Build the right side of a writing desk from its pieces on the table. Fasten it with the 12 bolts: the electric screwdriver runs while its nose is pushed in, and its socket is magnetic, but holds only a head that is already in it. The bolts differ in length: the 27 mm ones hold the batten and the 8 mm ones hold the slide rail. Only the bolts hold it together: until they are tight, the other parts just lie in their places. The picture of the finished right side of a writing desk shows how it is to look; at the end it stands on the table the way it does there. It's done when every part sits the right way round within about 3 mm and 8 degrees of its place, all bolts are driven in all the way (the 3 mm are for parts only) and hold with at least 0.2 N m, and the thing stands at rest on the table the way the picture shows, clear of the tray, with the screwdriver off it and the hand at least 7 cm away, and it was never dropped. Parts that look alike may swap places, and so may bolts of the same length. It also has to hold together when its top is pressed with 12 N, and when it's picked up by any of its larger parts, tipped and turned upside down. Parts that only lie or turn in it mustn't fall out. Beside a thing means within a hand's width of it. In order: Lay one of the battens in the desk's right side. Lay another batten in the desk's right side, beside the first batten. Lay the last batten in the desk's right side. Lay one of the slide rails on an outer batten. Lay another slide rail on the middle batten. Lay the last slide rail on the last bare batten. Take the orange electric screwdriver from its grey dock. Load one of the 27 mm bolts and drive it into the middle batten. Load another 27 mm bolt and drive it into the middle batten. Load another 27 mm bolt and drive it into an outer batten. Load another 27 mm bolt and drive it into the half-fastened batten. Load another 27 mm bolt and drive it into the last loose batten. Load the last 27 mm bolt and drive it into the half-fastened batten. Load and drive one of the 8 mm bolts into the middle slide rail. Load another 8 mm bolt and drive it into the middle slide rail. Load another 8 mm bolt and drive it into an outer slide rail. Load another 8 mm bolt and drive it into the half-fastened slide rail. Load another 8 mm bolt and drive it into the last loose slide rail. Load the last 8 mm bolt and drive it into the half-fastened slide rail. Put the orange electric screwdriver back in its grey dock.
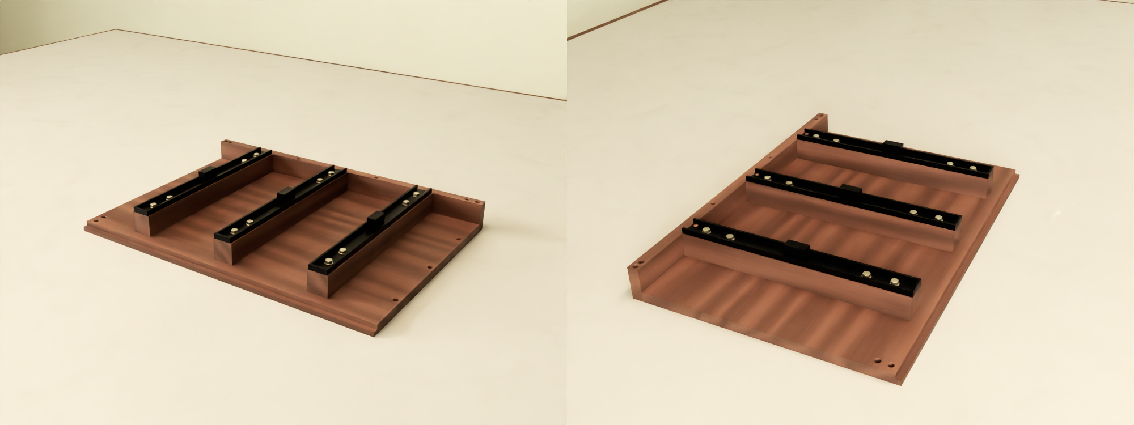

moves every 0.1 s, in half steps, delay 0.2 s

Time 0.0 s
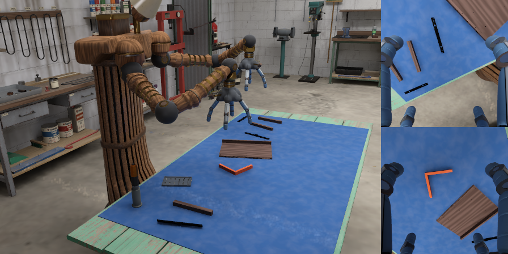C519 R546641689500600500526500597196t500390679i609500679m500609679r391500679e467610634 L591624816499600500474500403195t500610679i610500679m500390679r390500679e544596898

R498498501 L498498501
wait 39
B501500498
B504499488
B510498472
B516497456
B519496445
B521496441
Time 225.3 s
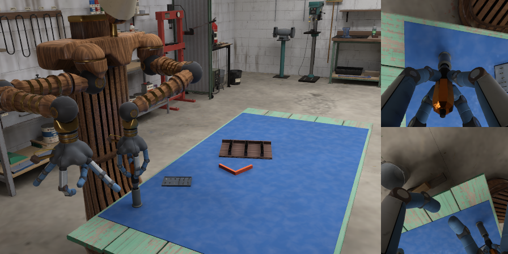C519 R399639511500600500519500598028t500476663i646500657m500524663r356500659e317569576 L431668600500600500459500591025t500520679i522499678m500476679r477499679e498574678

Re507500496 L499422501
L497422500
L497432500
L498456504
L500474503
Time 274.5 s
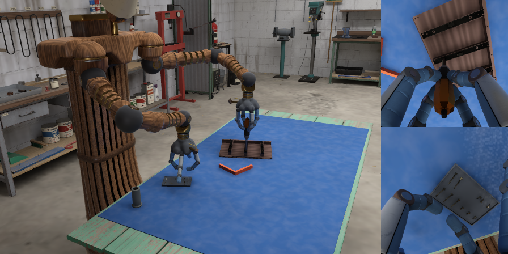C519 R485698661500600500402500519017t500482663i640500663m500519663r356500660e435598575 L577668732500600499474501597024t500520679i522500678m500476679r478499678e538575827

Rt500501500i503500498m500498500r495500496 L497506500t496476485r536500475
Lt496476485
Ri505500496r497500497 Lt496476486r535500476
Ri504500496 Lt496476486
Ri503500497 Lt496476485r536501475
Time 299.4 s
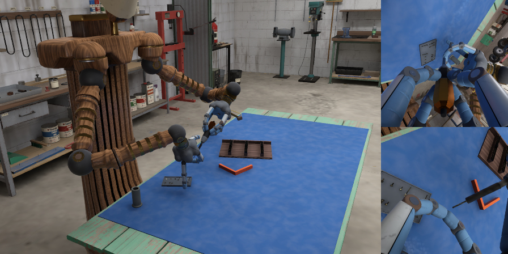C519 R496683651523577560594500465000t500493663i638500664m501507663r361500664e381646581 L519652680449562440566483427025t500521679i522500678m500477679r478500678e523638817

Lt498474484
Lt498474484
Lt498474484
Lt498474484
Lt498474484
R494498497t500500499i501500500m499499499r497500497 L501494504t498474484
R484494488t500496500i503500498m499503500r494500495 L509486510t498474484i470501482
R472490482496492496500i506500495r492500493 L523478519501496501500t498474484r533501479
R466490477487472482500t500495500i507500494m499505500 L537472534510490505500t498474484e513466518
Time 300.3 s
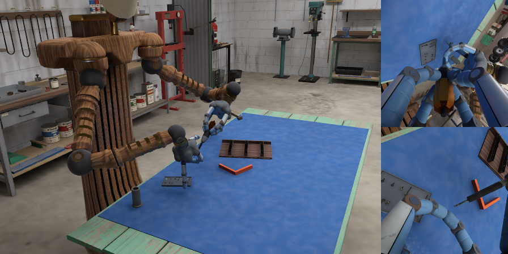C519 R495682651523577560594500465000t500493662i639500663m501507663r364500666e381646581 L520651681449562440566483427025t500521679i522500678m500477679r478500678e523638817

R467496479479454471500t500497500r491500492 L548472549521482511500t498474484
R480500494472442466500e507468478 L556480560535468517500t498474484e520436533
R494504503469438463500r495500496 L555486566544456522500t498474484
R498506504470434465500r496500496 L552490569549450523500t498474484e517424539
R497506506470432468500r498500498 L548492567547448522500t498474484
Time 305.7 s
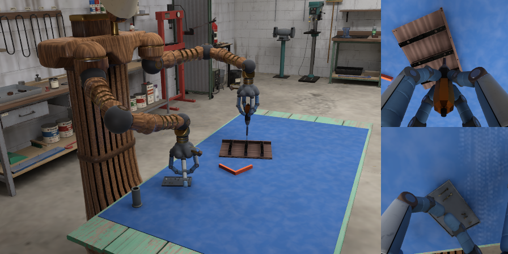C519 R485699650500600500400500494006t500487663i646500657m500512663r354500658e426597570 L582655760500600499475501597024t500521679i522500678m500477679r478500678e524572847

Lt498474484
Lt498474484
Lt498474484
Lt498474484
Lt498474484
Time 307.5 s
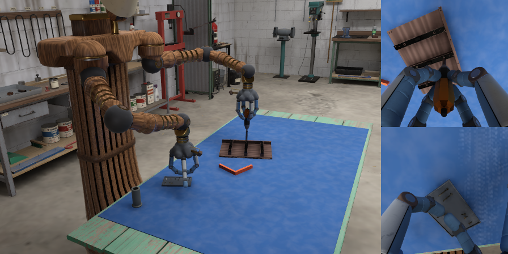C519 R485699650500600500400500494006t500487663i646500657m500512663r354500658e426596570 L582661761500600499475501597024t500521679i522500678m500477679r478500678e523575848

Lt498474484
Lt498474484
Lt498474484
Lt498474484r532500479
L497498500t498474484
L499502501t498474484
L499504501t498474484
L499504501t498474484
L497506500t498474484
L496506498t498474484
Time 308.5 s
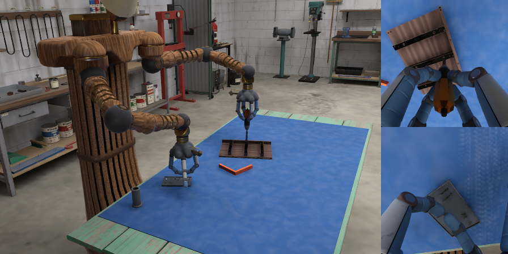C519 R485699650500600500400500494006t500487663i646500657m500512663r354500658e426596570 L582662761500600499475501597024t500521679i522500678m500477679r478500678e523576848

L496506498t498474484
L497506500t498474484
Lt498474484
Lt498474484
Lt498474484
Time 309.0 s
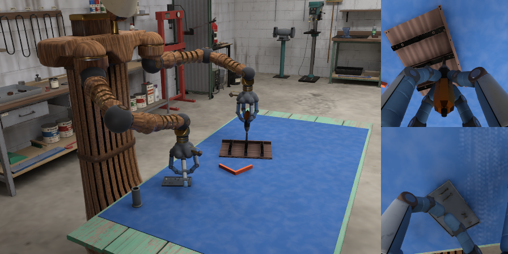C519 R485699650500600500400500494006t500487663i646500657m500512663r354500658e426596570 L582665761500600499475501597024t500521679i522500678m500477679r478500678e523578848

Lt498474484m500537475
Lt498474484
Lt498474484
Lt498474484
Lt498474484
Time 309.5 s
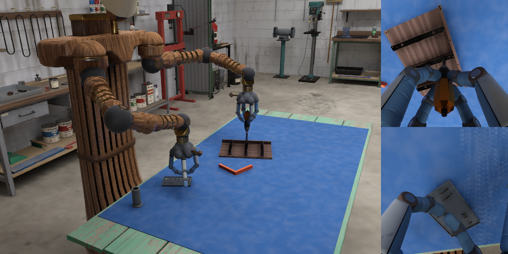C519 R485699650500600500400500494006t500487663i646500657m500512663r354500658e426596570 L582665761500600499475501597024t500521679i522500678m500477679r478500678e523578848

Lt498474484m499537475
Lt498474484
Lt498474484
Lt498474484
Lt498474484
Lt498474484
L497502500t498474484
L497504500t498474484
Lt498474484
Lt498474484
Lt498474484
Lt498474484
Lt498474484e500524497
Re504500502 L497504500t498474484r532501479
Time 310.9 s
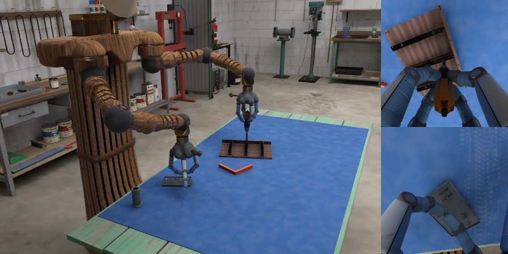C519 R485699650500600500400500494006t500487663i646500657m500512663r354500658e426596570 L582666761500600499475502597024t500521679i522500678m500477679r478500678e523578848

Lt498474484e504512496
Lt498474484
L499502499t498473484
Lt498473484
Lt498473484
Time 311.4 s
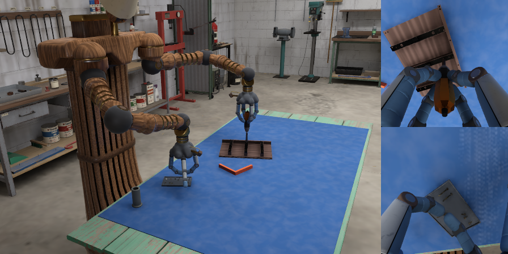C519 R485698650500600500400501494006t500487663i646500657m500512663r354500658e426597570 L582666761500600499475502597024t500521679i522500678m500477679r478500678e523581848

Lt498473484
L496506498t498473484
Lt498473483
Lt498473483
L499504499t498473484
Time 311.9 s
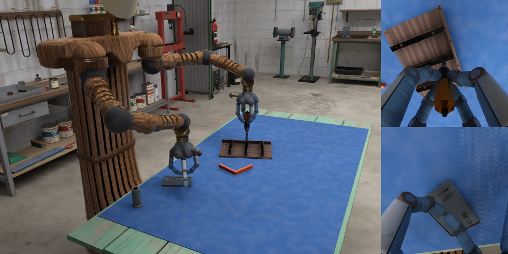C519 R485699650500600500400500494006t500487663i646500657m500512663r354500658e426597570 L582666761500600499475501597024t500521680i522500678m500477679r478500678e523581848

Lt498473484
Lt498473483m500536476
L497506500t498473483
Lt498473483
Lt498473484
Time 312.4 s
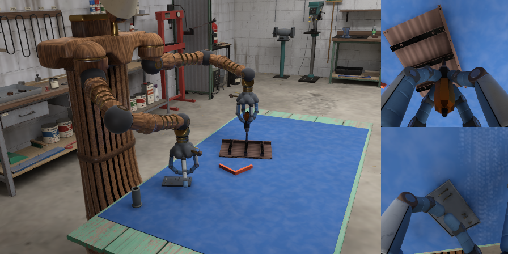C519 R485699650500600500400500494006t500487663i646500657m500512663r354500658e426597570 L582667761500600499475501597024t500521679i522500678m500477679r478500678e523582848

Lt498473484
Lt498473483
L499506499t498473483
Lt498473483
Lt498473483
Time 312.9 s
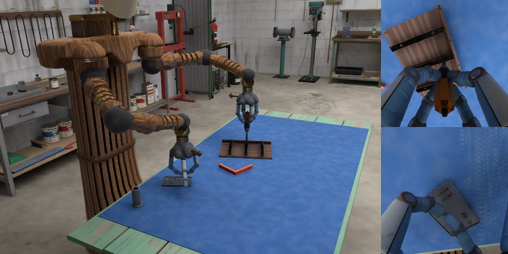C519 R485699650500600500400500494006t500487663i646500657m500512663r354500658e426597570 L582667761500600499475501597024t500521679i522500678m500477679r478500678e523582848

Lt498473483
Lt498473483
Lt498473483r532500480
Lt498473483
R499500499 Lt498473483
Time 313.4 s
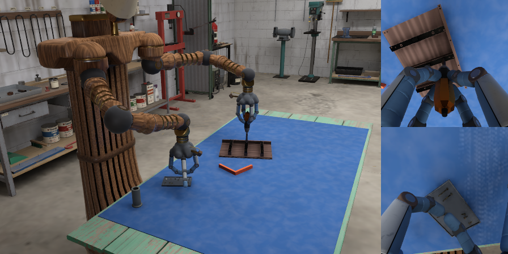C519 R485699650500600500400500494006t500487663i646500657m500512663r354500658e426597570 L582667761500600499475501597024t500521679i522500678m500477679r478500678e523582848

R499510496500500497500 L497506500t498473483
R499522493499500493500 Lt498473483
R498536489499502487500 Lt498473483
R498542486501502486500 Lt498473483
R498534489500502489500 Lt498473483
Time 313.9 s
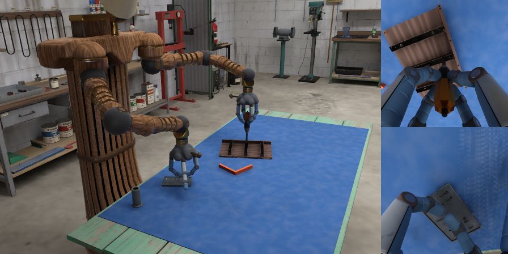C519 R485702649504600500400504495006t500487663i646500657m500512663r354500658e424598569 L582667761500600499475501597024t500521679i522500678m500477679r478500678e523582848

R497522494 Lt498473483
R496514498500500497500 Lt498473483i469501481
R496510501500500500500 Lt498473483
R493506501501500507500 L497506500t498473483
R493502501499500514500 Lt498473483
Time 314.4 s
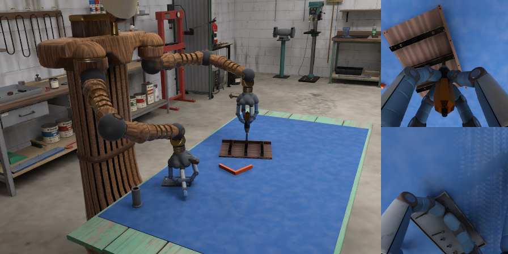C519 R485710647510599500401510496006t500487663i646500657m500513663r354500658e419604568 L582667761500600499475501597024t500521679i522500678m500477679r478500678e523582848

R497504500499500514500 Lt498473483
R497506500501500510500 Lt498473483
Rm501501502 Lt498473483
R496504498499500501500 Lt498473483
Rt500501502m501499502 L497506497t498473483
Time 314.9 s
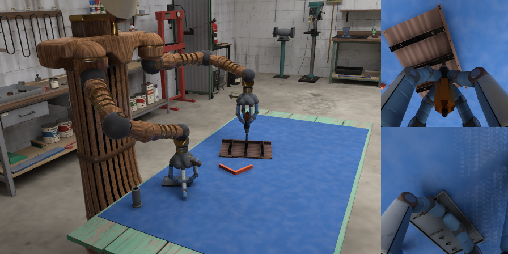C519 R484711647501600501400501496004t500488662i646500657m500511661r354500658e423603570 L582667761500600499475501597024t500521679i522500678m500477679r478500678e523582848

R499504499t500503501m500497501 Lt498473483
R499504499t500504501m500497501 Lt498473483
Rt500504501m500496501 Lt498473483
Rt500499500i499500501m500499499r501500501 Lt498473483
Rt500501498i496500503m500496497r505500504 Lt498473483
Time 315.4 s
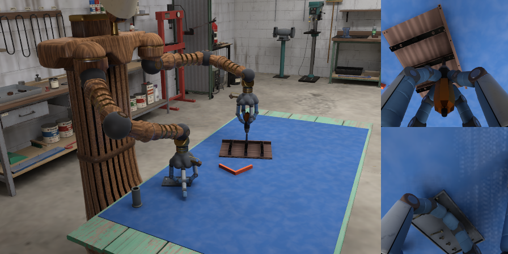C519 R484711647500600500400500496000t500491662i646500657m500508662r354500658e424603570 L582668761500600499475501597024t500521679i522500678m500477679r478500678e523582848

Ri494500505r507500506 L497506500t498473483
Rt500502499i493500506r508500506 Lt498473483
Ri492500506r508500506 Lt498473483
Ri492500506r508500505 Lt498473483
Rr507500505 Lt498473483
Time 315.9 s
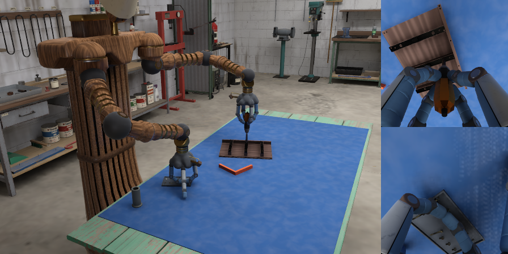C519 R484711647500600500400500496000t500492661i640500663m500507661r362500664e424603570 L582668761500600499475501597024t500521679i522500678m500477679r478500678e523582848

Ri494500504r507500505 Lt498473483
Rt500502499r506500504 Lt498473483
Rr506500504 Lt498473483
R497500500i494500504 Lt498473483
R496494501 L499506499t498473483
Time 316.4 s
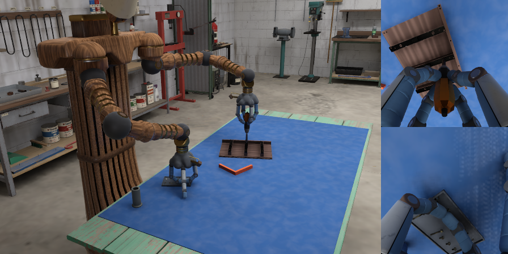C519 R484711647500600500400500496000t500492661i635500666m500507661r365500666e424603570 L582668761500600499475501597024t500521679i522500678m500477679r478500678e523582848

R496484501 Lt498473483m500536477
R497476500 Lt498473483i472507482m508536477r534495479
R500462500 Lt498473483i474510483m512536477r535492478
R503450503 Lt498473483i472506482m507536477r534495478
R500454503m501497498 Lt497473483i470504481m503536477r532498479
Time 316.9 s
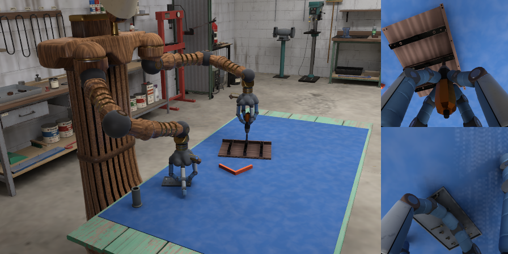C519 R484706647500600500400500496000t500492661i630500670m500507661r370500670e424601570 L582668761501600499475501597024t500521679i521498678m497477679r477501679e523583848

R497468503 L497506500t498473483i469501480m499536477r531500480
R499484501 Lt498473483r531501480
R500494500 Lt498473483
Rm500497498 Lt498473483
Lt498473483
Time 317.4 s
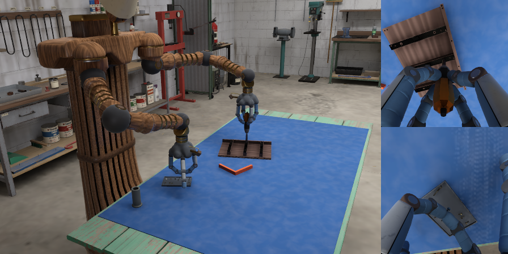C519 R484698648500600500400500496000t500492661i630500670m500507661r370500670e424596569 L582668761500600499475501597024t500521679i523501678m502477679r479499678e523583848

R497500500 Lt498473483
Lt498473483m498536477r531501480
Lt498473483i469500481
Lt498473483
Lt498473483
Lt498473483i469501480
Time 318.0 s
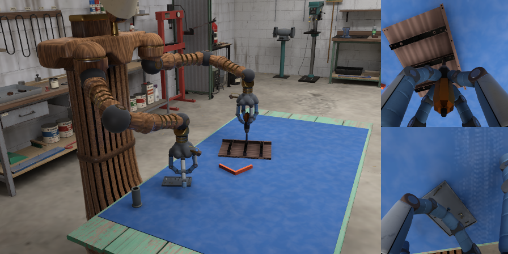C519 R484697648500600500400500496000t500492662i630500670m500507661r370500670e424596569 L582668761500600499475501597024t500521679i523501678m501477679r479499678e523583848

Lt498473483r531501480
Lt498473483
Lt498473483
Lt498473483
Lt498473483
Lt498473483i469500481
Lt498473483
Lt498473483
Lt498473483i469500480
Lt498473483r531501480
Lt498473483
Lt498473483
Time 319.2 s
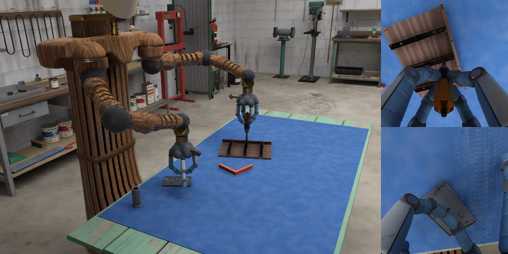C519 R484698648500600500400500496000t500492662i630500670m500507661r370500670e424596569 L582668761500600499475501597024t500521679i522500678m500477679r479499678e523583848

Lt498473483
Lt498473483
L501504507496500501500t498473483m499536477
L506498516488500505500t498473483
L505496514490500507500t498473483
L503498506t498473483
L496496493506500497500t498473483
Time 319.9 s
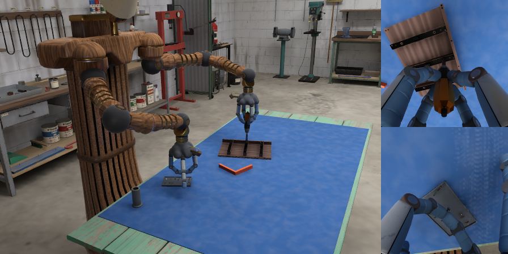C519 R484698648500600500400500496000t500492662i630500670m500507661r370500670e424596569 L582668762499600496475504597024t500521679i522500678m500477679r479500678e521584850

L488494484512498492500t498473483
L489492485510500493500t498473483
L495486494t498473483r531501480
L496476498501500499500t498473483e506482495
L496466498t498473483
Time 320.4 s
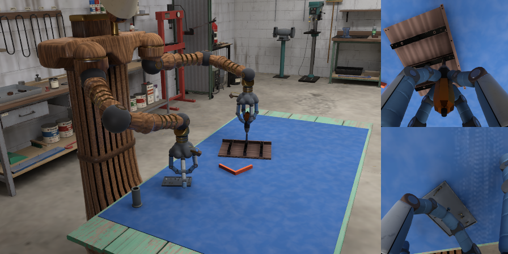C519 R484698648500600500400500496000t500492662i630500670m500507661r370500670e424596569 L582667762500600498475502597025t500521679i522500678m500477679r479500678e523582848

L496474498t498473483i469501480
Lt498473483
L499496499t498473483
Lt498473483
Lt498473483
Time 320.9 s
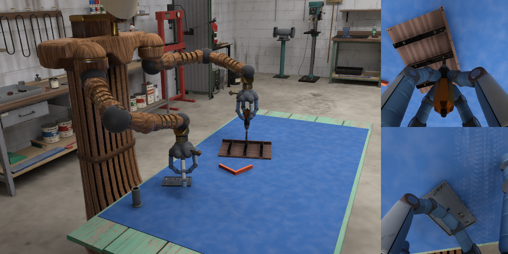C519 R484697648500600500400500496000t500492662i630500670m500507661r370500670e424596569 L582662761501600499475501597025t500521679i522500678m500476679r478500678e523579848

Lt498473483
Lt498473483
Lt498473483
Lt498473483
Lt498473483
Lt498473483i469502480
Lt498473483
Lt498473483r531500480
Lt498473483m500536476
Lt498473483
Lt498473483
Lt498473483
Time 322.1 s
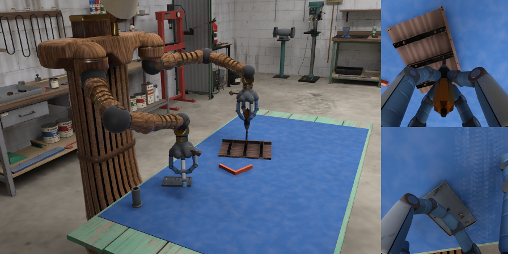C519 R484698648500600500400500496000t500492662i630500670m500507661r370500670e424596569 L582662761501600499475501597025t500521679i522500678m500476679r478500678e523579848

Lt498473483
Lt498473483
Lt498473483
Lt498473483
Lt498473483
Lt498473483
Lt499473483r531501480
Lt499473483
Lt499473483
Lt499473483
Lt499473483
Lt499473483
Lt499473483
Lt499473483
Lt499473483
Lt499473483
Lt499473483
Lt499473483
Lt499473483
Lt499473483
Lt499473483
Lt499473483
Lt499473483
Lt499473483
Lt499473483i469501481
Lt499473483
Lt499473483
Lt499473483i469501480
Lt499473483
Lt499473483m499537476
Lt499473483
R497496500 Lt499473483
R499486499 Lt499473483
R500472500500504500500 Lt499473483
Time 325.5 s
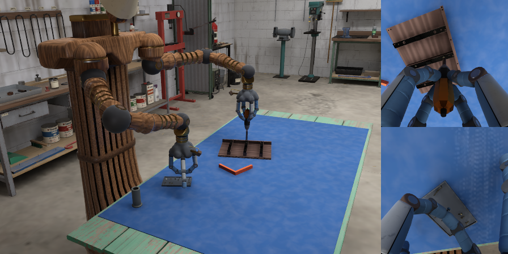C519 R484698648500600500400500496000t500492662i630500670m500507661r370500670e424596569 L582662761501600499475501597025t500521679i522500678m500476679r478500678e523579848

R503454503504520499500 Lt499473483
R507444505509538498500 Lt499473483
R507458502513556499500e472506490 Lt499473483
R504480499514570501500 Lt499473483
R504494499515576502500 Lt499473483
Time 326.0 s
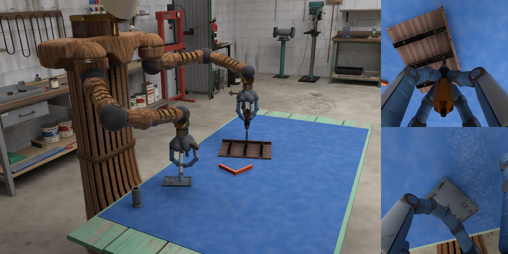C519 R486688649502600503401501511000t500492662i630500670m500507661r370500670e421594567 L582662761501600499475501597025t500521679i522500678m500476679r478500678e523579848

R504498502518576502500 L496494498t499473483
R504498502518574505500 L496480498t499473483
R504498502517574506500 L494462497499502501500t499473483
R504496502518574508500e463544501 L484444482494510503500t499473483
R503496500521574511500 L472438463490520507500t499473483
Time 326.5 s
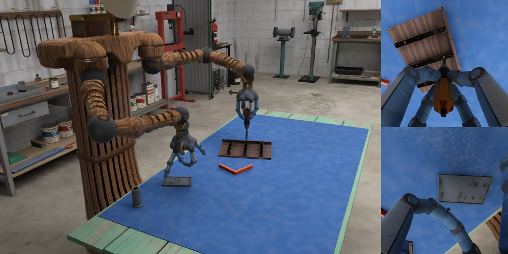C519 R488685650506598517438490578000t500492662i630500670m500507661r370500670e410605565 L582660761501600499475501597025t500521679i522500678m500476679r478500678e523578848

R504496499522572512500 L460452445484534509500t499473483r531500480e510502488
R506496500522572515500 L449474430477544513500t499473483
R506496500522572518500 L441488424473548514500t499473483
R504498502522570518500e473554509 L440494420470548512500t499473483e513554482
R506494503523570519500m499497498 L438494418469548507500t499473483
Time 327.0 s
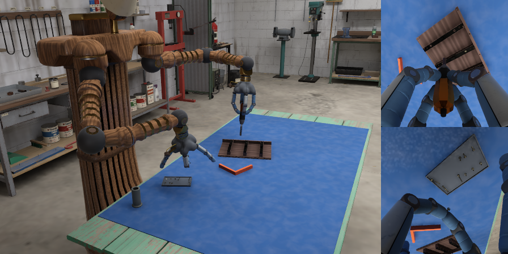C519 R490684650511595531506468595000t500492662i630500670m500507661r370500670e399616567 L571649747490598485504515599025t500521679i522500678m500476679r478500678e524578847

R506496503525568524500 L435494418467548506500t499473483e511562479
R504496502526568525500 L437490420464546506500t499473483
R504500502526568525500 L442490420462544503500t499473483e508570471
R506498500526566528500m500497498 L441490418460542501500t499473483
R506498500527564529500e481536518 L441486418459542500500t499473483e506572465
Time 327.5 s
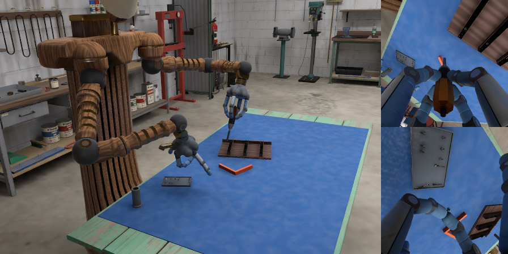C519 R493683651516589543570459559000t500492662i630500670m500507662r370500670e390630571 L554647724472589464544545578024t500521679i522500678m500476679r478500678e527594842

R503498500528564531500t500502499i499500501r501500501 L438486418459540497500t499473483
R504498499528564534500i497500502m500496497r503500502 L438490418458538495500t499473483e500578459
R503498500528560534500t500503498i495500503m500495496r506500503 L438496421456534494500t499473483
R503498500527554532500m500494496r506500503 L441502427459528494500t499473483e489578459
R504498502522540526500i496500502r506500503 L440508435468522494500t499473483
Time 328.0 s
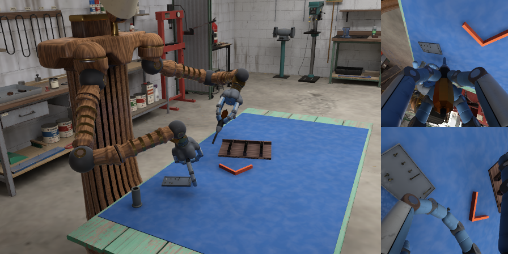C519 R495683651520581555598479495000t500492662i628500671m500507662r372500671e384641577 L537644700457572446568565533024t500521679i522500678m500476679r479500678e528614833

R501498501513526518500t500502499i496500502m500496498r504500502 L443514447476516495500t499473483
R500498500507514507500i499500500r499500500 L447522457486508497500t499473483e490544474
Ri502500498r496500498 L452528463492504500500t499473483
R499498501500500500500t500503498i505500497m500496497r495500497 L461524473t499473483e495522483
Rr496500497 L475518482t499473483
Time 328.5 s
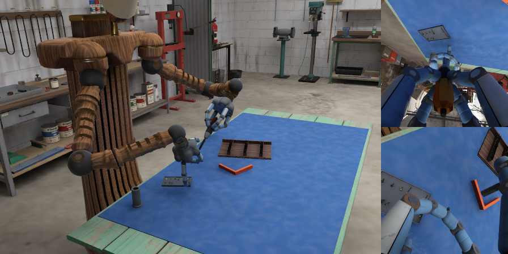C519 R496683651523577560594500465000t500492662i623500674m500507662r377500674e381646581 L522649684450561439574567506024t500521679i522500678m500476679r479500678e525631823

Ri503500498r497500498 L488508492t499473483
Ri502500499 Lt499473483
Rr498500499 Lt499473483
Lt499473483
Lt499473483
Lt499473483
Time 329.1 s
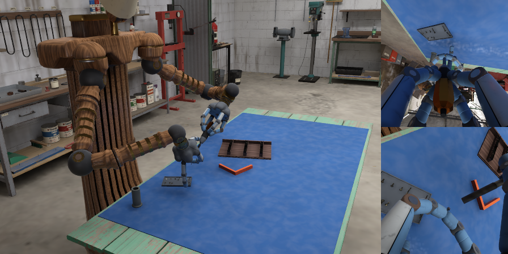C519 R496683652522577560594500465000t500492662i629500670m500507662r371500670e381646581 L518652680450560438574567505024t500521679i522500678m500476679r479500678e524635821

Lt499473483
Lt499473483
Lt499473483
Lt499473483
Lt499473483m499537475
Lt499473483
Lt499473483
Lt499473483
Lt499473483
Lt499473483i469500481
Lt499473483
Lt499473483
Lt499473483
Lt499473483
Lt499473483
Lt499473483
Rm501496497 Lt499473483
Lt499473483
hold
R500494506
R502486511
R504482513
R505484514
R505486514
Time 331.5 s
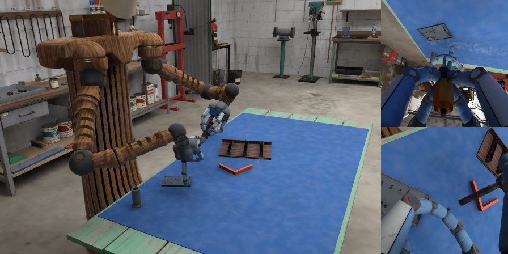C519 R496681653522577560594500465000t500492662i629500670m500507662r371500670e382646581 L518652680450560438574567505024t500521679i522500678m500476679r479500678e524635821

R502490511
R500494506e509494495
hold
Lr531501480
R499498501
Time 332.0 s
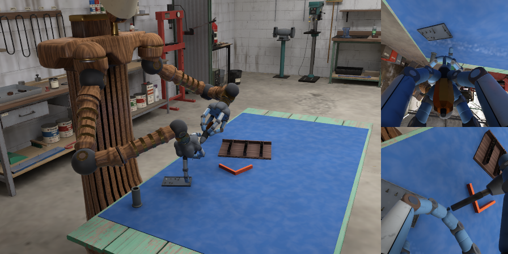C519 R498678656522577560594500465000t500492662i629500670m500507662r371500670e385645580 L518652680450560438574567505024t500521679i522500678m500476679r479500678e524635821

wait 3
R499496501
R503492503
R503492503
hold
R500496503
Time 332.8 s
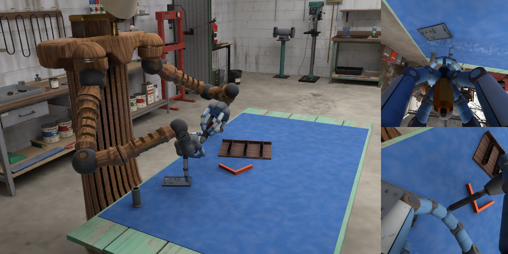C519 R498677656522577560594500465000t500492662i629500670m500507662r371500670e386644579 L518652680450560438574567505024t500521679i522500678m500476679r479500678e524635821

R501494504
R501492504 L497498500497502497500
R501494504 L497498500495506494500
L500498500488514484500r531500480
Ri499500501m501495496r501500501 L500498497478528474500
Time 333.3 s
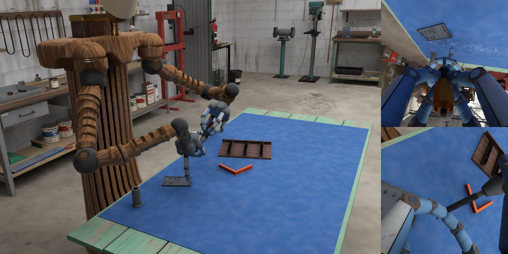C519 R499676656522577560594500465000t500492662i629500670m499507662r371500670e387644579 L518652680450560438575566503024t500521679i522500678m500476679r479500678e524635821

Rt500504497i496500502m501494495r504500502 L499496499472536466500e501506486
Ri494500503m501493495r506500504 L499496499470538462500
Rt500505496i493500504m501493494r508500504 L497498500469538461500
Ri493500504r507500504 L497498500469538463500
Ri494500503r506500503 L497496500485518481500
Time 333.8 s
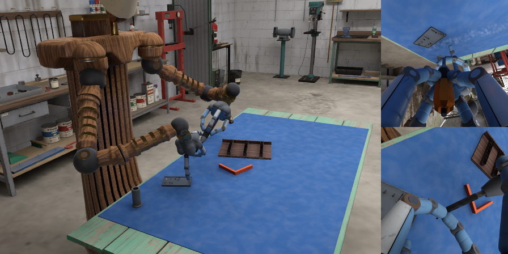C519 R499676657522577560594500465000t500492662i624500673m499507662r376500673e387643579 L518652680449561439586538466024t500521679i522500678m500476679r479500678e523637819

Ri495500502r504500502 L499498501511488512500e507490502
Rr503500501 L499498501527468532500
R499498501 L499498501531458539500
L497498503516476520500
R498498504t500503498i502500499m501495496r498500499 L497498503493508493500e504498499
